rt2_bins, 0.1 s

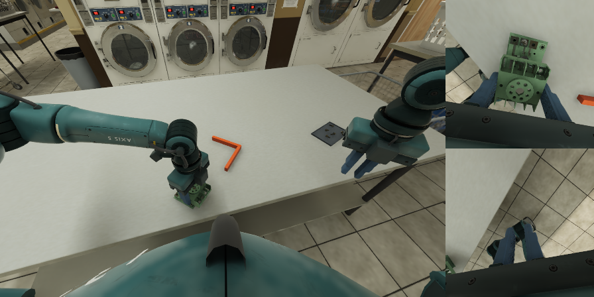R 350 -299 181, 1 0 -100, -47 -88 0, 17. L 366 87 55, -1 -1 -100, 88 -47 0, 65. Base. Head 1 46. Camera 110 1 499, 69 1 -72, 1 -100 0

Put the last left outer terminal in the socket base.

0 128 128 128 128 128 128 216 130 131 128 128 128 128 118 128 128 128 128 128
